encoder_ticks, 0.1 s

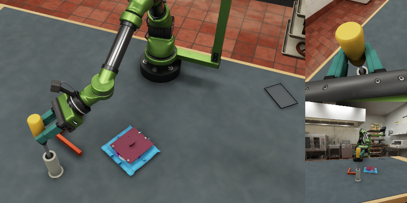R joints -7 29 -12 97 -95 38 -77, 578 -152 222, 63 -63 -46, -71 -70 -1, 37. Camera 990 333 993, -61 -23 -76, -35 94 0
1963,2376,1909,3147,964,2485,1173,37

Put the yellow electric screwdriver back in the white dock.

1953,2408,1899,3163,911,2480,1250,27
